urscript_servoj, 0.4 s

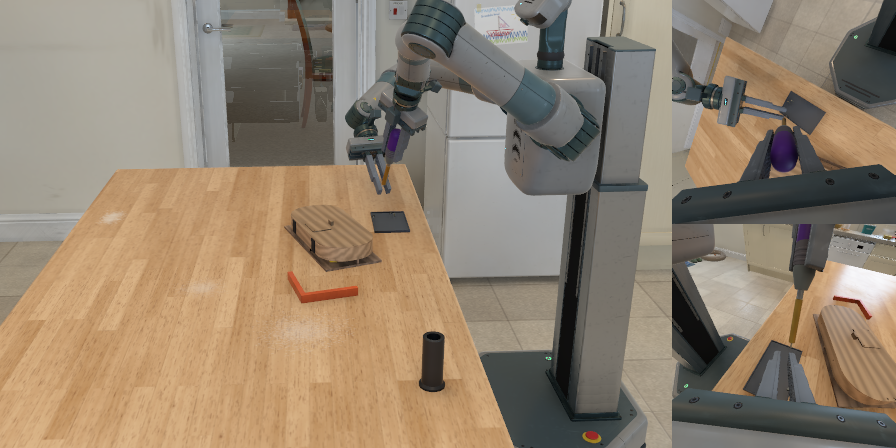R joints 90 62 -106 120 -48 46 -72, 445 -140 853, -20 76 -61, 97 25 0, 14. L joints 129 22 -114 132 -83 36 -33, 431 -57 981, 13 -47 -87, -60 67 -45, 34. Torso joints 592. Base. Camera 646 1947 1562, -3 -93 -36, -100 4 -1
servoj([1.5771, 1.0745, -1.8586, 2.0997, -0.8348, 0.8110, -1.2492]) # right
rq_move(227) # right
servoj([2.2467, 0.3798, -1.9890, 2.2985, -1.4545, 0.6309, -0.5806]) # left
rq_move(186) # left
set_torso([0.592])
set_base([0.000, 0.000, 0.0000])

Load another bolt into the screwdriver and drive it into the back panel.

servoj([1.6676, 1.0524, -1.8757, 2.1360, -1.0274, 0.8081, -1.2071]) # right
rq_move(187) # right
servoj([2.2090, 0.2565, -1.9860, 1.9343, -1.0985, 0.8708, -0.6593]) # left
rq_move(206) # left
set_base([0.000, 0.000, 0.0001])
